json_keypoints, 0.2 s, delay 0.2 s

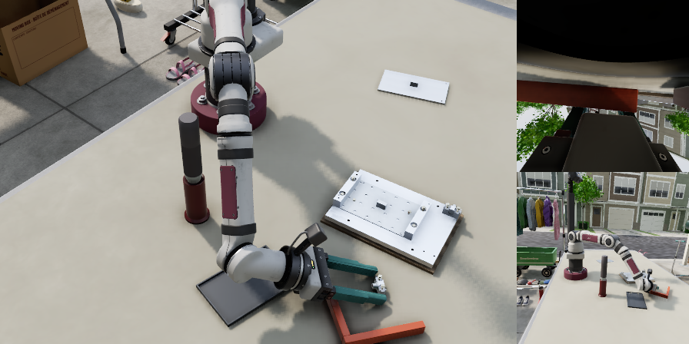R 506 -211 14, 64 65 -40, -71 70 0, 46. Camera 716 -785 821, -45 57 -69, 77 63 1
{"arm": {"points": [429.0, -288.9, 62.2, 529.6, -233.8, 14.0, 482.6, -187.4, 14.2]}}

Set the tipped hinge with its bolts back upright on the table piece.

{"arm": {"points": [431.1, -285.8, 82.7, 529.6, -234.3, 26.7, 483.1, -187.5, 26.6]}}
